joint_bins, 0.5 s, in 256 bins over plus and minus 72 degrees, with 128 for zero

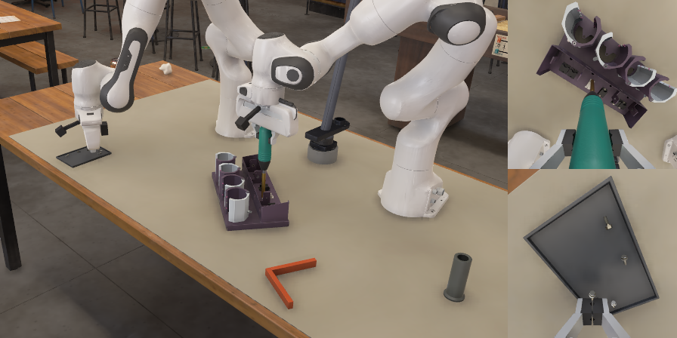R joints 2 30 -16 130 22 22 -184, 560 -510 34, 1 0 -100, -47 -88 -1, 2. L joints -67 30 108 148 -39 49 72, 367 69 212, 0 0 -100, 0 -100 0, 36. Camera 1479 1068 888, -65 -61 -46, -70 72 4

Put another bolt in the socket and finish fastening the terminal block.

132 114 126 136 151 140 165 1 121 136 143 121 133 145 132 84
